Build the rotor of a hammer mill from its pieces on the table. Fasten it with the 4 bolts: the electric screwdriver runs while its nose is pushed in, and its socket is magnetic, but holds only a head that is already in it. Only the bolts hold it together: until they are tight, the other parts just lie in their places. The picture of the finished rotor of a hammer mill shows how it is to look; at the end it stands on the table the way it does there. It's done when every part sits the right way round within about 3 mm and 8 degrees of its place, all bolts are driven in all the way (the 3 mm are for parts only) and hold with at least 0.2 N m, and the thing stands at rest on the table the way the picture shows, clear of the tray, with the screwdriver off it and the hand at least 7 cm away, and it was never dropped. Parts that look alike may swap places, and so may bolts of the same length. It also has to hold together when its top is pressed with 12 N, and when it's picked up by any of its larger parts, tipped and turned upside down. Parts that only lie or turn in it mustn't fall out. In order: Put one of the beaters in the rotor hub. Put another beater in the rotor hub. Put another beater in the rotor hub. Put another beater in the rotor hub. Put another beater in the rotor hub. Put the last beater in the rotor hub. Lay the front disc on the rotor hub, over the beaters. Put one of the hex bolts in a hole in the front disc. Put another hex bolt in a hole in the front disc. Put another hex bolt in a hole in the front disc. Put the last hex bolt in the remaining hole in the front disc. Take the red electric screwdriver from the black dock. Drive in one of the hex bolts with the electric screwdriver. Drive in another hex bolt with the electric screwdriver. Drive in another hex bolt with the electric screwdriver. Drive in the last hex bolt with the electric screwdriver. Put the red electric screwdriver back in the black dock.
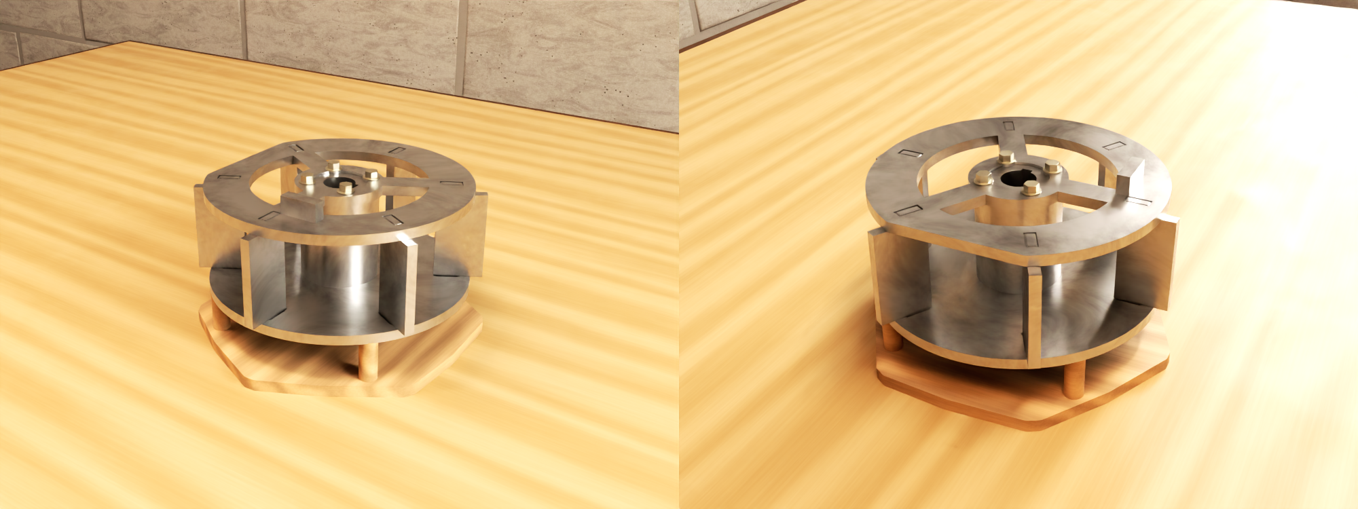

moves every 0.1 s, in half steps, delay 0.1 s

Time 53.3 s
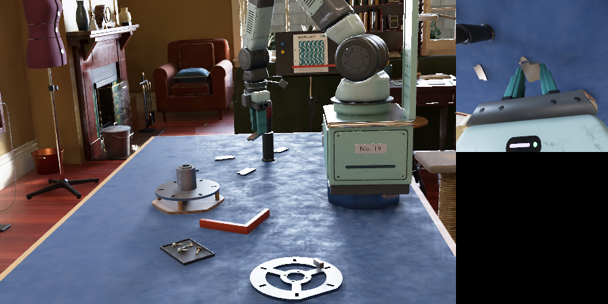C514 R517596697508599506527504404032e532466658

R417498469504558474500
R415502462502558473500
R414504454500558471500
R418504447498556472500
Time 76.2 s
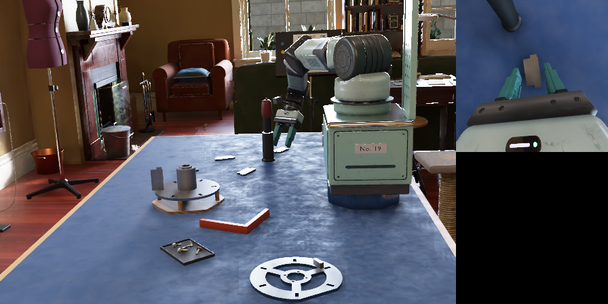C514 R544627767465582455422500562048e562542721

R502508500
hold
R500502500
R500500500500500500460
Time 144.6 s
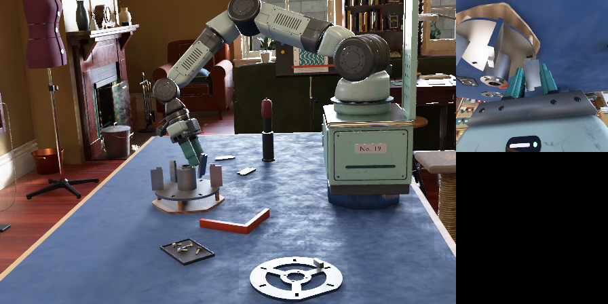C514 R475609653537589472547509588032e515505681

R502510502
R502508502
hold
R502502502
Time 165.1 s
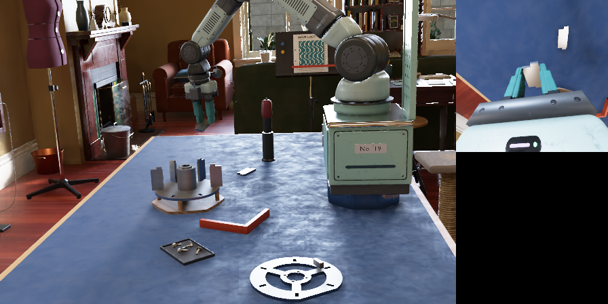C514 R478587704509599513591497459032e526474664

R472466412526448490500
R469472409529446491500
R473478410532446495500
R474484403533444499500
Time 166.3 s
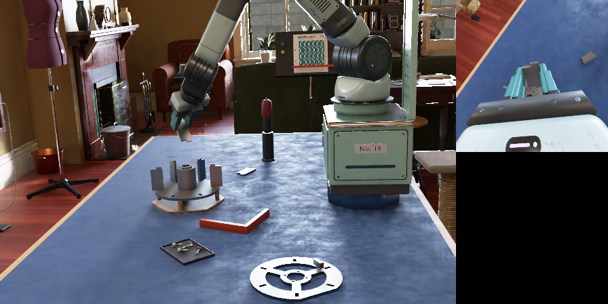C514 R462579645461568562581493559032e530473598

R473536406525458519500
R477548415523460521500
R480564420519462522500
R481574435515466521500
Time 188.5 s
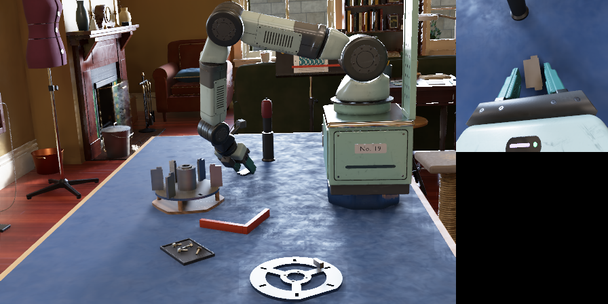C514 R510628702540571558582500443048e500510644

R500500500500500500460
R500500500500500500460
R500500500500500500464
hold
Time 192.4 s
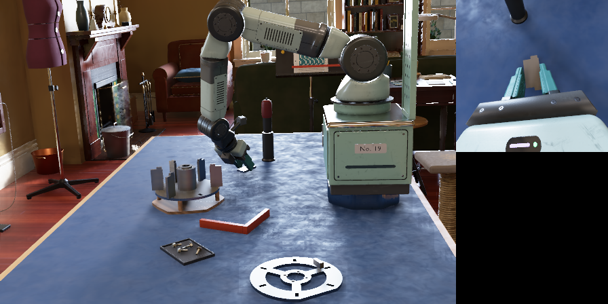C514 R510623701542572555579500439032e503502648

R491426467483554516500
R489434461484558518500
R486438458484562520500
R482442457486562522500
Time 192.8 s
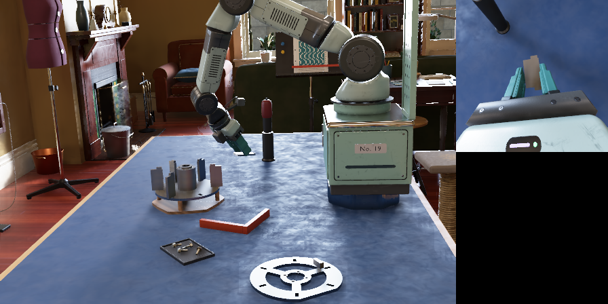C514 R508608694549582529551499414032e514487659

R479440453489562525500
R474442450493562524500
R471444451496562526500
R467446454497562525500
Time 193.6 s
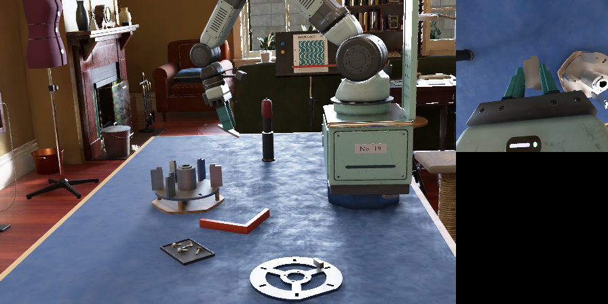C514 R497585675521597490468498405032e533465657

R456454450509560523500
R458460450513560520500
R460466452514560517500
R460474452516558517500
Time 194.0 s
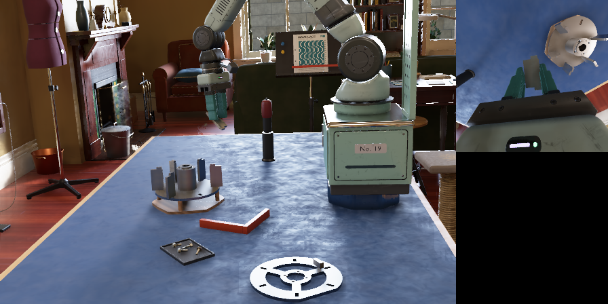C514 R488577664502600492431496428032e540458646

R463480453518556514500
R466488457517554513500
R469494456519554510500
R473502455518552508500
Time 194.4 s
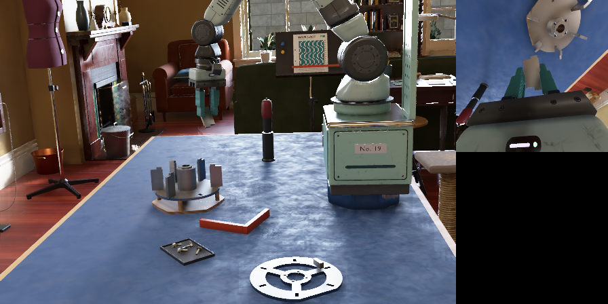C514 R481573655492599506409495460032e540457632

R475512452518552506500
R479520451519552504500
R481528445521556501500
R485536442522560499500
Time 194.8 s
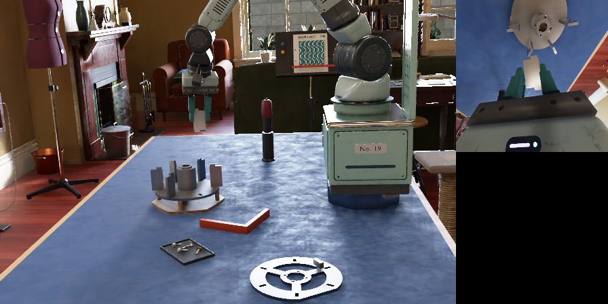C514 R476576645493597522400494496032e535463613

R489542443522562499500
R493550440522564497500
R497558439521564495500
R501564440521562491500
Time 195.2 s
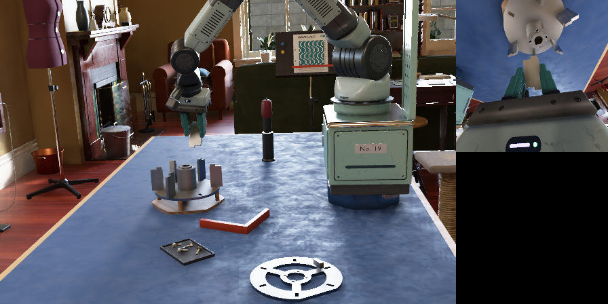C514 R474585633508593537408493538032e527480592

R508570443518562490500
R510574446518560488500
R509572457514554489500
R506564472510544490500
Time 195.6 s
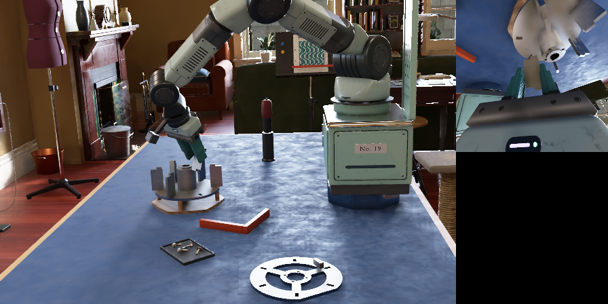C514 R476600621532585541431492572032e519501583

R503550485506532492500
R500534492503518495500
R499514496502508498500
hold
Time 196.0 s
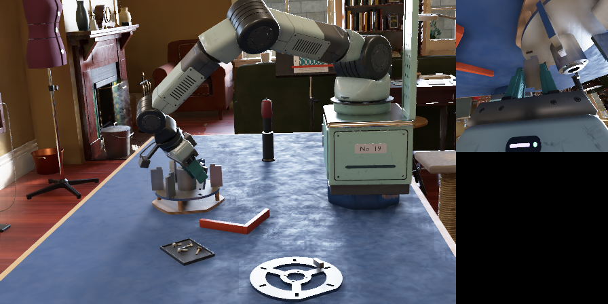C514 R477609618544582537446491584032e514511584

hold
hold
hold
hold
hold
hold
hold
hold
R500500500
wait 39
R500502500
R500506498
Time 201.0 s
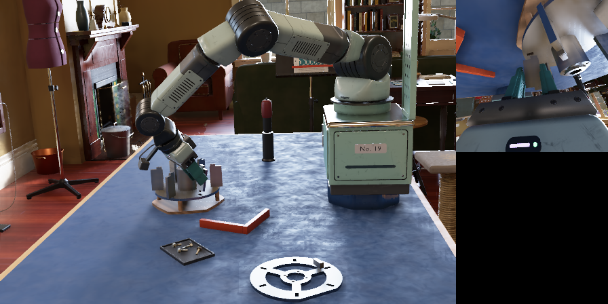C514 R477609618545582537447491584032e514511584

R500508498
R502508498
R502508500
R502508498
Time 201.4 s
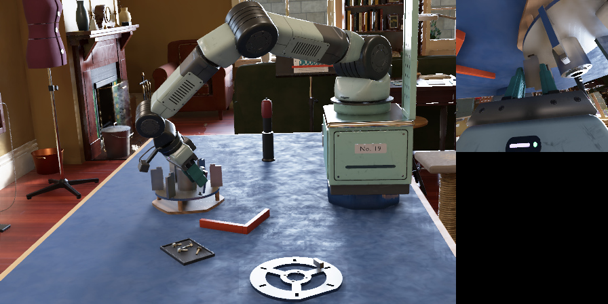C514 R477611618545582537447491584032e513512584

R502504498
R505504497
R505504497498500498500
R505504497499500496500
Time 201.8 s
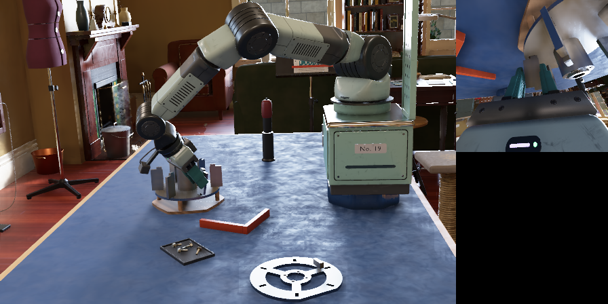C514 R477611617545581537447491584032e514512583

R502504498500500492500
R500506498501500485500
R496506499500502482500
R494506499499502480500
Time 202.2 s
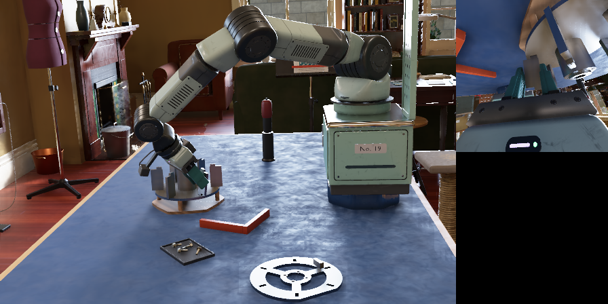C514 R477612617550578537446494584032e511517585

R494504499502500481500
R494506499501500485500
hold
hold
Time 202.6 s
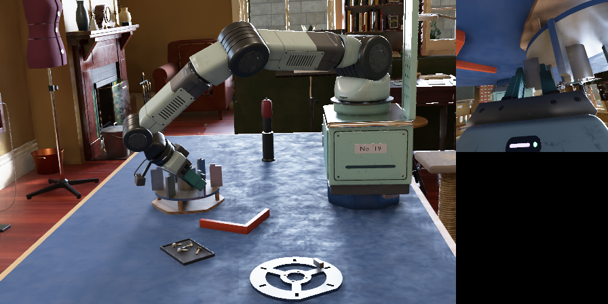C514 R476613617560571537447500585032e508525589

hold
R500500500500500500500
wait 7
R500502500500500500514
R500502500500500500507
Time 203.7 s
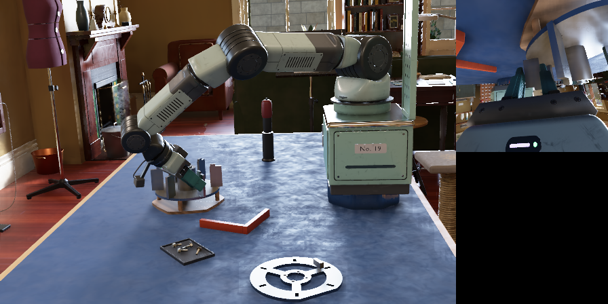C514 R476613617560571537447500585032e508525589

hold
hold
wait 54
R498496498
R493484495500498500500
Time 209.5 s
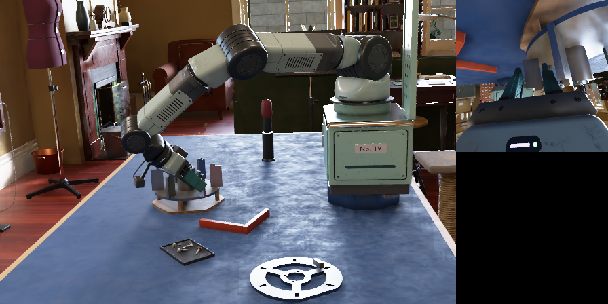C514 R476613617560571537447500585039e508525589

R486470491500496502500
R484456475497486505500
R490450457494474508500
R510468434492464510500
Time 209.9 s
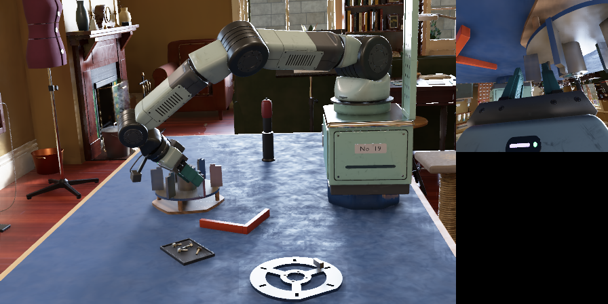C514 R473606613555573540441500581039e511518585

R527492418492460510506
R537512412492460508500
R538518414492462508511
R539522411489462507500
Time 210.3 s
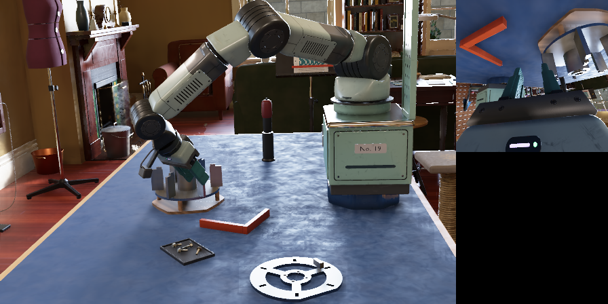C514 R479605597538579549421500561048e524510572

R539522409489460507506
R535522412489460507500
R535524408487458507506
R531524409485456505500
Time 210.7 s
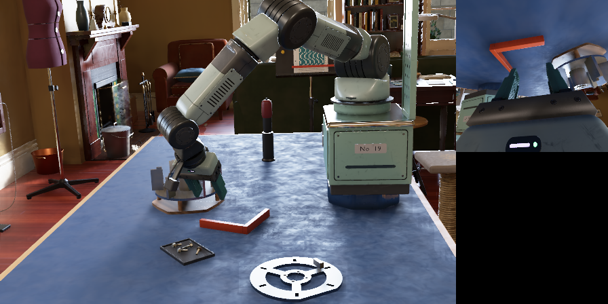C514 R487610579520584551407500537062e536506563

R530524405482452504506
R528518407480450502500
R529512403478446501500
R531506403477446499500
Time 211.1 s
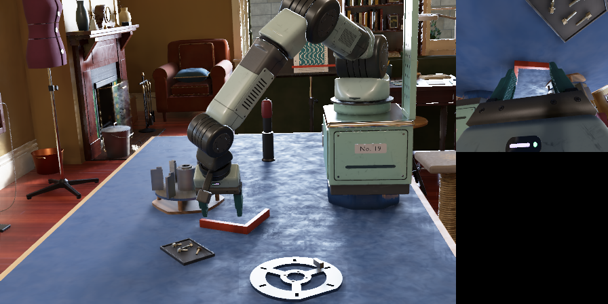C514 R494614559501590543400500502068e546502558

R537506401477446497500
R546504404476448495500
R552504410478452493500
R557500415480454492500
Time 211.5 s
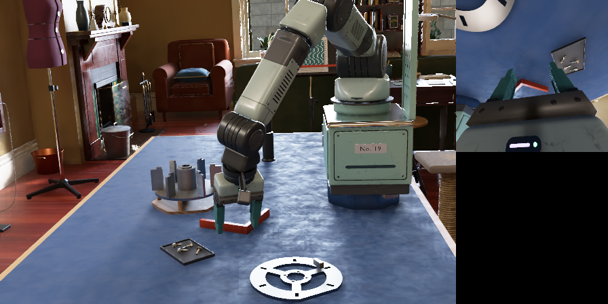C514 R502615540491596526406500465068e552498557

R560498421481454490500
R563500418481456488500
R562506418481456488500
R559516427485458487500
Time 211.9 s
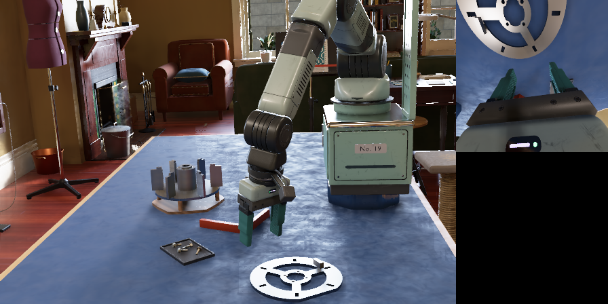C514 R515615523492599510422500437068e554495558

R550522441487464487500
R534524461492472490500
R518518480494480493500
R508512492
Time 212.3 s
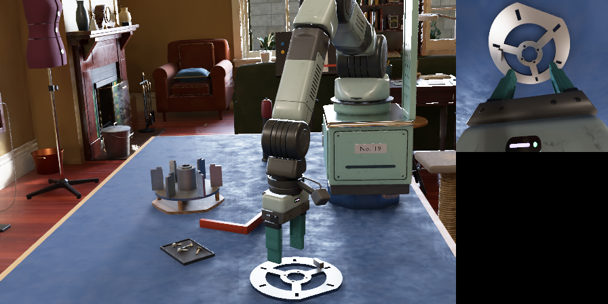C514 R524619512499600501440500420068e551499557

R503504497498498498500
hold
hold
hold
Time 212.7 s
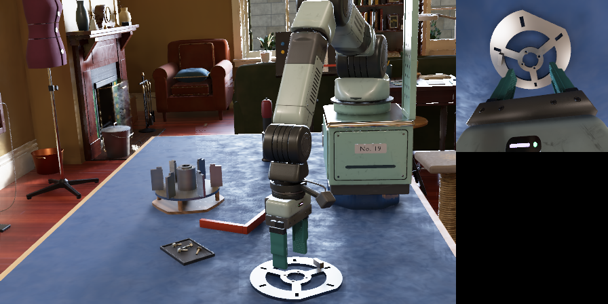C514 R525620512500600500442500419068e551499557

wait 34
R500506500
R500518500
R500530500
R500538502
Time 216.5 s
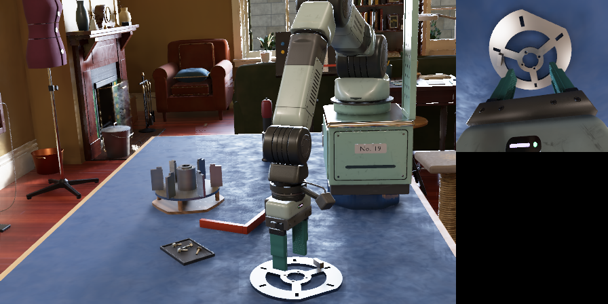C514 R525623512500600500442500419068e550501556

R500538502
R500532502
R500522500
R500512500
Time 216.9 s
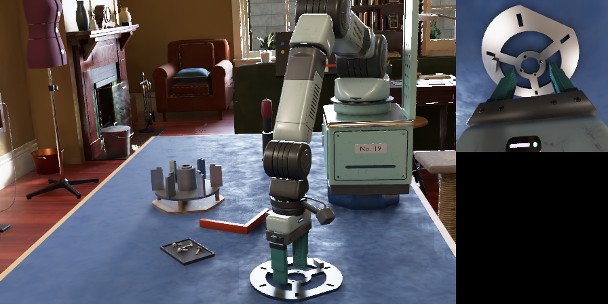C514 R525630512500600500442500419068e549506555

hold
R502502500
R502502500500500500460
R502502500500500500460
R502502500500500500460
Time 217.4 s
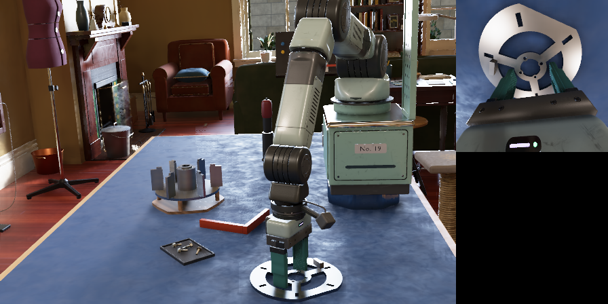C514 R525631512500600500442500419068e549507555

R500502500500500500460
R500502500500500500490
R500502500500500500490
R500502500500500500490
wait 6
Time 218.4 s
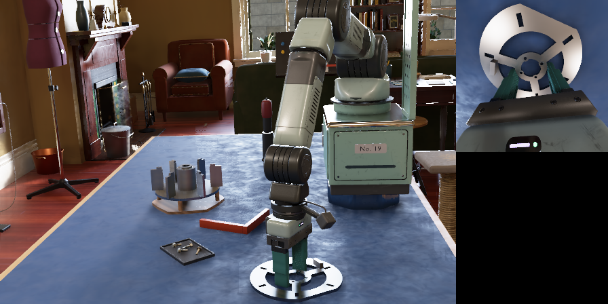C514 R525631512500600500442500419060e549507555

hold
hold
hold
hold
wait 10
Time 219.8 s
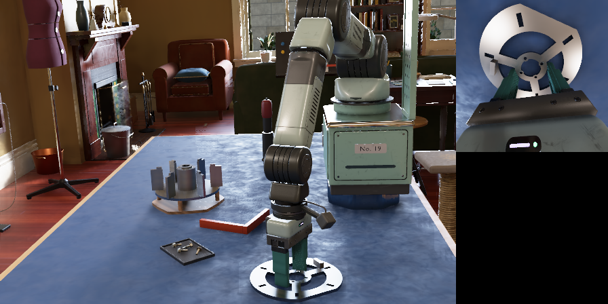C514 R525631512500600500442500419060e549506555

hold
hold
hold
hold
hold
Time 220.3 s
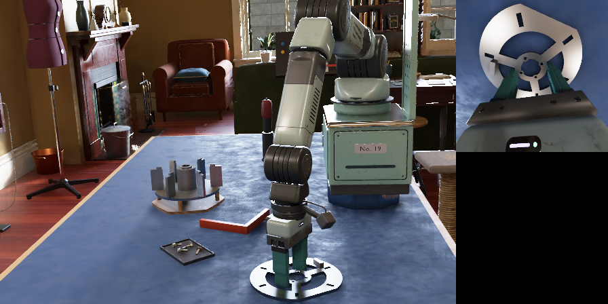C514 R525631512500600500442500419060e549506555

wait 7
R500496500
R498482502
R494462508500504500500
R486442520498510500500
R477430536498518498500
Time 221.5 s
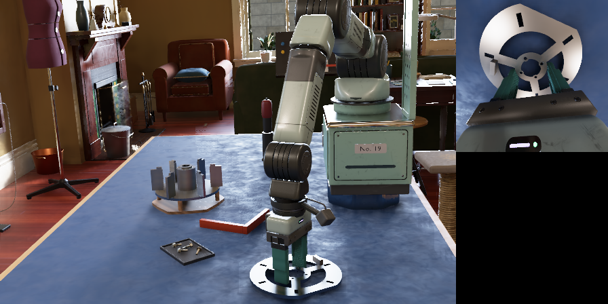C514 R525626513500600500440500420060e550501557

R468436558500522498500e476438547
R461446574500522498500
R459460581498522498500
R458466579498522498500
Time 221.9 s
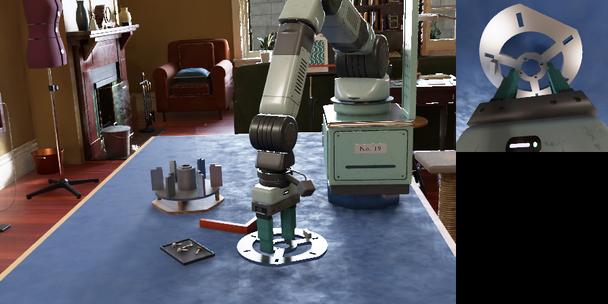C514 R518615526501600499429500429060e544489567

R456470580500520498500
R455470582500520498500
R453470582498522498500
R457472582498522498500
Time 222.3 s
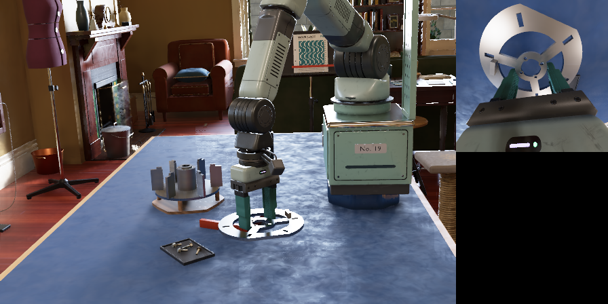C514 R509610542502600498419500441060e538482577

R459476583498524498500
R463476580500526498500
R462476578500526498500
R458474579500528500500
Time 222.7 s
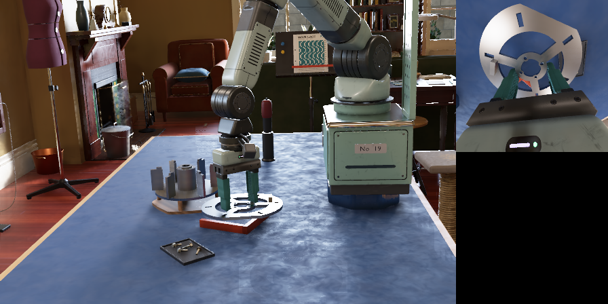C514 R500606559502600497410500456060e533477587

R461472581498530500500
R461472581500532500500
R458472587500534500500
R459476583500532500500
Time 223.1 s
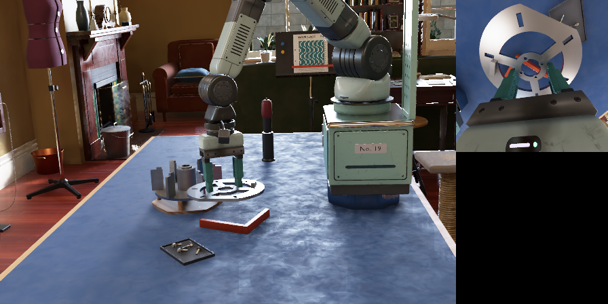C514 R491601576501600496403500477060e530473597

R458478587500532500500
R462480586502530500500
R467480589502528500500
R469482591502528500500
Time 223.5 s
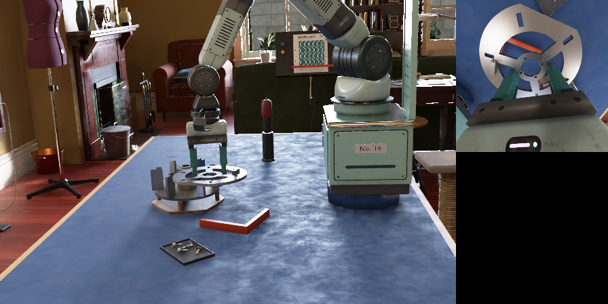C514 R483598593501600497400501499060e528472606

R470486593502528500500
R470488593502526502500
R471488591502526502500
R473490588502526500500
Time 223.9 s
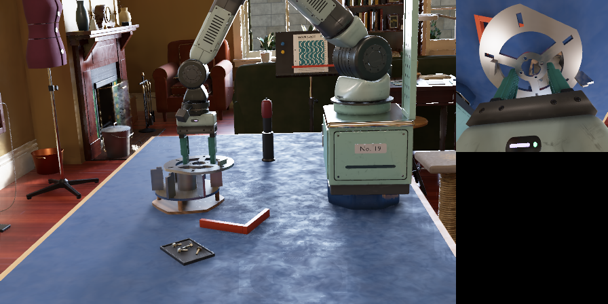C514 R476596612500600498402500519060e525471614

R470494595502528500500
R471500591502526500500e475516545
R476506577502524500500
R483512561500522500500
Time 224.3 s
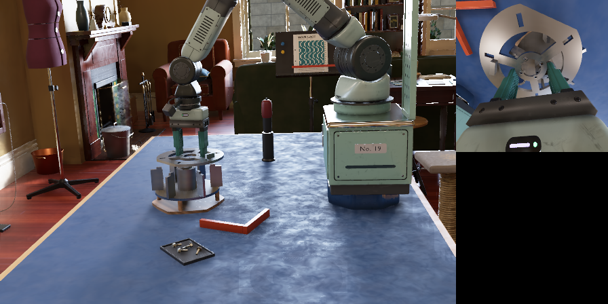C514 R470596631500600500407501537060e520474622

R490516537500518500500
R494514520500512500500
R497506505
hold
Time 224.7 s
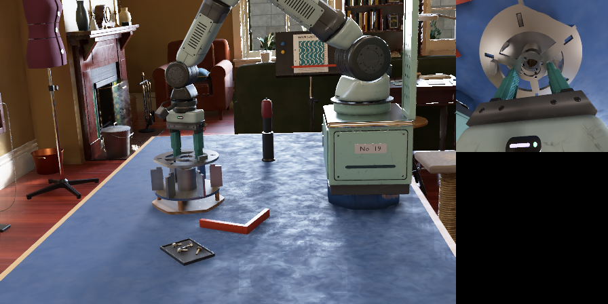C514 R468600638501600500412501548060e517478624

hold
hold
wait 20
R500500500
R498506500
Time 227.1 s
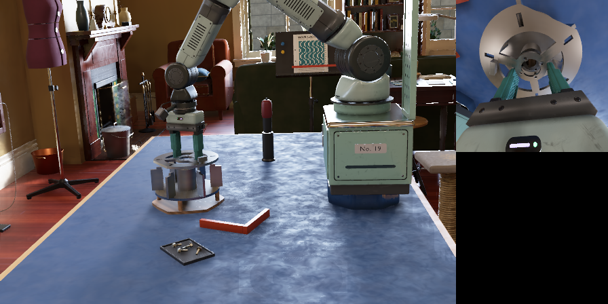C514 R468600638501600500412500547060e517478624

R498510498
R498508498
R500506498
R500504500
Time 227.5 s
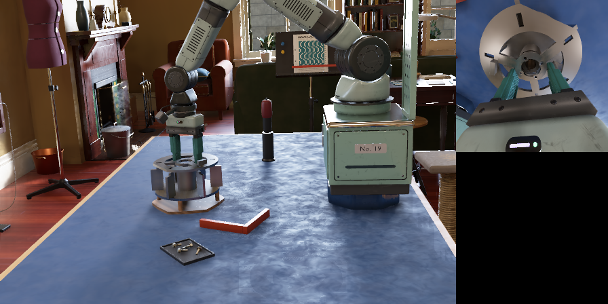C514 R468603638501600500412501547060e515480624

R500502500
R500500500
hold
R502502500
R500502500
hold
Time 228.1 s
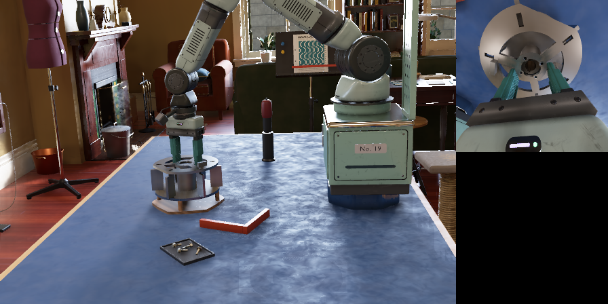C514 R468603637500600500412500547060e515480624

R498502500
R498502498
hold
R501502496
hold
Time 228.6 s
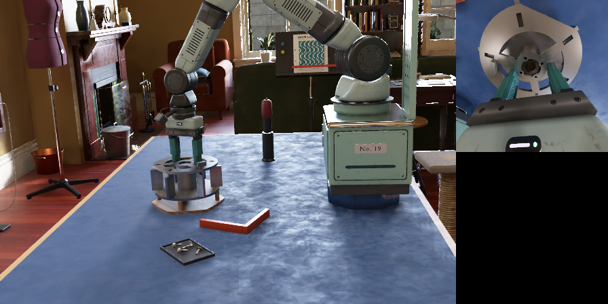C514 R468603637500600500412500547060e515480624

R504504499
R505504503
R503504503
R498504502
